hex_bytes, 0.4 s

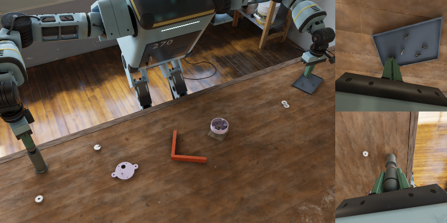R -456 802 644, 1 100 1, -59 0 81, 31. L 694 952 1193, 0 100 0, -93 0 -36, 2. Base. Camera 1727, 1 72 70, 100 -1 0

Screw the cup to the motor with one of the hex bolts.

7F880B562800800800FFF800800800800800800F5F800800800
